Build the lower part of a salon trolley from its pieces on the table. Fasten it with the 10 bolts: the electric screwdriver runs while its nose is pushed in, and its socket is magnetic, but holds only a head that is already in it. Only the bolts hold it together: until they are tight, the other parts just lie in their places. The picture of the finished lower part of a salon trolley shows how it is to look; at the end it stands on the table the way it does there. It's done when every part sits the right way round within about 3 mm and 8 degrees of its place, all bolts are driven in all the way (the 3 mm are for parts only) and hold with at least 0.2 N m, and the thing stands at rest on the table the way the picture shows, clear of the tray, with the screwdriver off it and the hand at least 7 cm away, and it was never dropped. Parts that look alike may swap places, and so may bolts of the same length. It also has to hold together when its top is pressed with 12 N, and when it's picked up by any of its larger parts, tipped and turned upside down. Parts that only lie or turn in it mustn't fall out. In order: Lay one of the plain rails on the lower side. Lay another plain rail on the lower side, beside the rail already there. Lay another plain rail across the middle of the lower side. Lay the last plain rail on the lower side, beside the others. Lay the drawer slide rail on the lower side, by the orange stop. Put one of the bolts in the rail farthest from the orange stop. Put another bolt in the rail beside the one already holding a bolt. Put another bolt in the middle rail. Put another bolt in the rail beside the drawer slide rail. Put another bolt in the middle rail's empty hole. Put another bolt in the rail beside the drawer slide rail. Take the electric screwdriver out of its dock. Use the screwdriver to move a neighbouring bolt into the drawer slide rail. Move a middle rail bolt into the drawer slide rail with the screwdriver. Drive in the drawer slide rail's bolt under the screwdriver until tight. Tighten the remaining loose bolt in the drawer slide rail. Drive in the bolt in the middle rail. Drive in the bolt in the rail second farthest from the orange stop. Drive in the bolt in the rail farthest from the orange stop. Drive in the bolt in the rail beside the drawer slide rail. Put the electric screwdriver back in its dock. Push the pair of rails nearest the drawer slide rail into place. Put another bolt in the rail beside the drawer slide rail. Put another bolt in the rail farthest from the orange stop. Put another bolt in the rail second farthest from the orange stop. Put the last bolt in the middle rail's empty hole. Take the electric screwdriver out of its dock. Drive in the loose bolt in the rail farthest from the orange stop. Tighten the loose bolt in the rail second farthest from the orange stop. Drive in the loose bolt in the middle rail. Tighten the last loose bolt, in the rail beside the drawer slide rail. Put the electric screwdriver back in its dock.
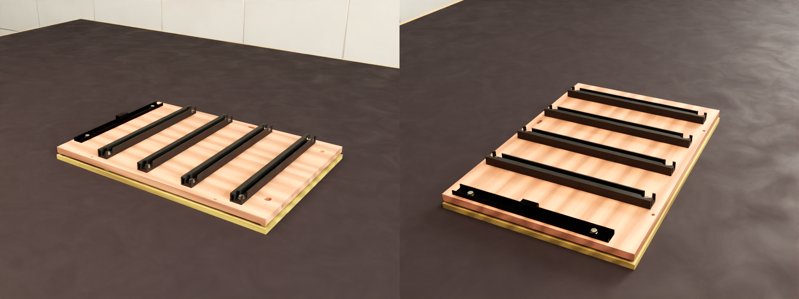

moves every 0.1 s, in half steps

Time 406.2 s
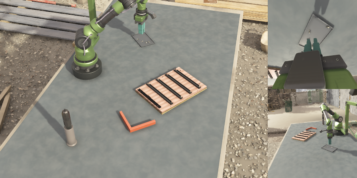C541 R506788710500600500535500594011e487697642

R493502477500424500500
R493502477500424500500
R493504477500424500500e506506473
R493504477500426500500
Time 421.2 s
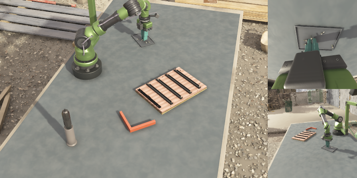C541 R510796707500600500437500577006e494706639

R507452481501508496500
R510454459506516492500
R514460437509524489500
R518466417510532484500e454454418
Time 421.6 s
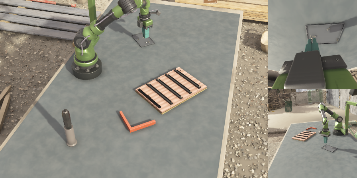C541 R513787697507600504448500585006e488697630

R523470405511536480500
R526472400510536478500
R526472402508536479500
R526474402506538479500
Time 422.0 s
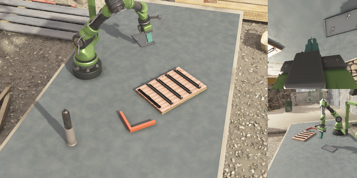C541 R519781676524597507473500596006e474687615

R528476399504538478500
R526480396501538477500e425464481
R525486392501538477500
R525494390499538475500
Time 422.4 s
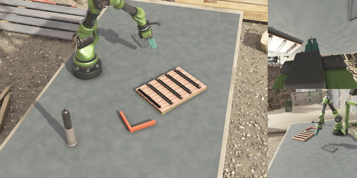C541 R524777653542591500501500600006e458679610

R525496390497538476500
R525496392497538476500
R525496392495538476500
R523496392493538477500e495498504
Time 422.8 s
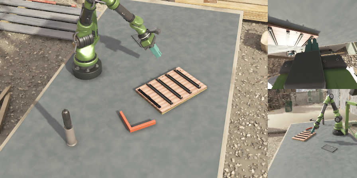C541 R529777633554583486525500597006e449674615

R521496393491540478500
R521496391490540476500
R521496391489540476500
R523498390487538479500
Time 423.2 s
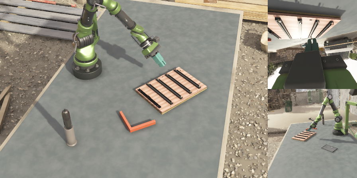C541 R534776607560570461554500584006e452676612

R523500390485538479500e540530458
R520506389484540482500
R518508390482540483500
R516510390480538483500
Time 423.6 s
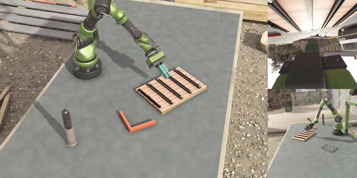C541 R539777587555558441573500568006e461683604

R514510391481538485500
R514512391479538488500e552550471
R511516400480534489500
R507522420483528493500
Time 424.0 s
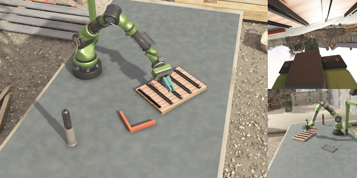C541 R542780562540542419590500544006e471693598

R504530446490518495500
R502536472495510497500
R501534489
R502524499
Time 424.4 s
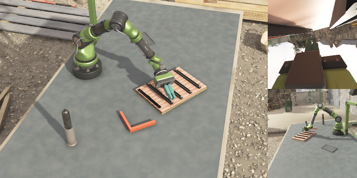C541 R542787556535538415592500538006e478700596

R500512500
hold
R500502500
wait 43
R500502500
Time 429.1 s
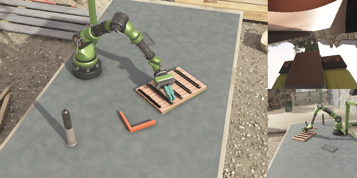C541 R542788556535538415592500538005e479702596

R501506502
R501508502
R501508502e502508493
R501508502
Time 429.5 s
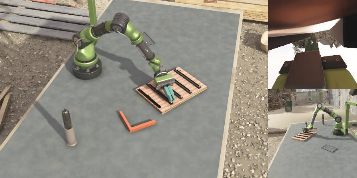C541 R542789557535538415592500538005e480703596

R499508503
R499506503
R500506500
R500504500
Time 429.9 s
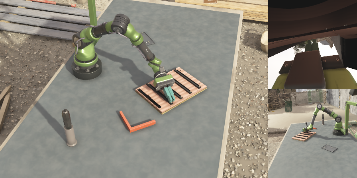C541 R542790557535538415592500538005e480704595

hold
hold
hold
hold
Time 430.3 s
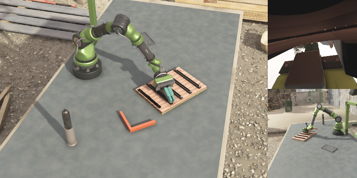C541 R542791557535538415592500538005e480704595

hold
hold
hold
hold
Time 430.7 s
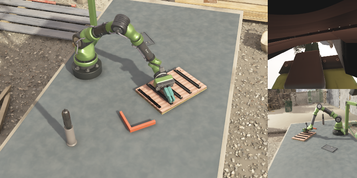C541 R542791557535538415592500538005e480704595

hold
hold
hold
hold
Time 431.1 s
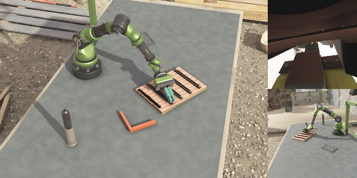C541 R542791557535538415592500538005e480704595

hold
hold
hold
hold
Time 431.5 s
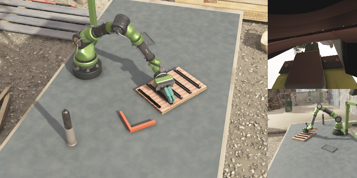C541 R542791557535538415592500538005e480704595

hold
hold
hold
hold
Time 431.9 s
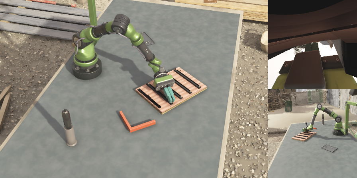C541 R542791557535538415592500538005e480704595

hold
hold
hold
hold
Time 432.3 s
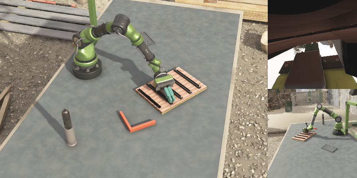C541 R542791557535538415592500538005e480704595

hold
hold
hold
hold
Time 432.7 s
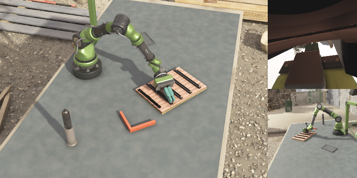C541 R542791557535538415592500538005e480704595

hold
hold
hold
hold
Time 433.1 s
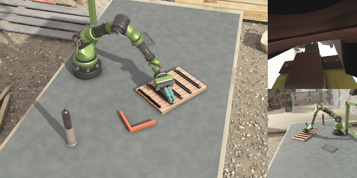C541 R542791557535538415592500538005e480704595

hold
hold
hold
hold
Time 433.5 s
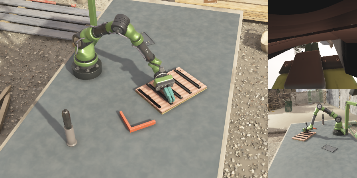C541 R542791557535538415592500538005e480704595

hold
hold
hold
hold
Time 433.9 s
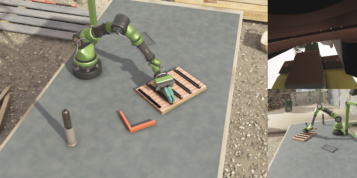C541 R542791557535538415592500538005e480704595

hold
hold
hold
hold
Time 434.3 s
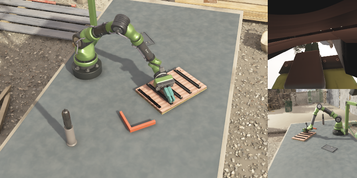C541 R542791557535538415592500538005e480704595

hold
hold
hold
hold
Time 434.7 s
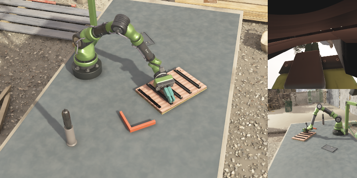C541 R542791557535538415592500538005e480704595

hold
hold
hold
hold
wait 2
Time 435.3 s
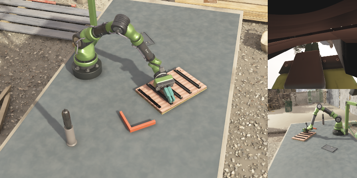C541 R542791557535538415592500538005e480704595

hold
hold
hold
hold
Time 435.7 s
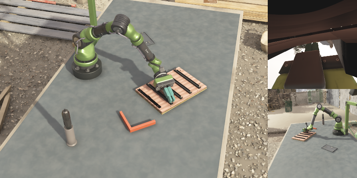C541 R542791557535538415592500538005e480704595

hold
hold
hold
hold
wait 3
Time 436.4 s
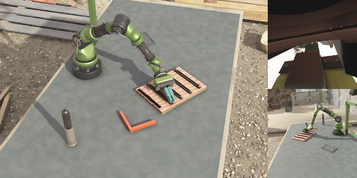C541 R542791557535538415592500538005e480704595

hold
hold
hold
hold
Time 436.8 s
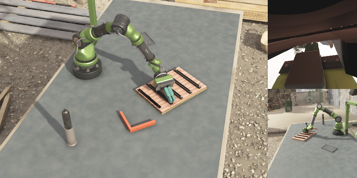C541 R542791557535538415592500538005e480704595

hold
hold
hold
hold
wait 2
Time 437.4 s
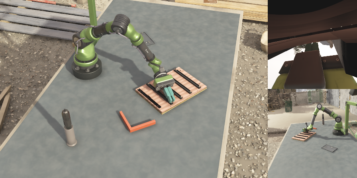C541 R542791557535538415592500538005e480704595

hold
hold
hold
hold
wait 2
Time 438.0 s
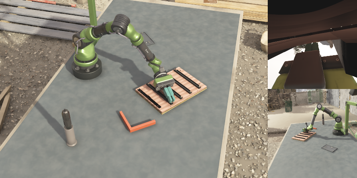C541 R542791557535538415592500538005e480704595

hold
hold
hold
hold
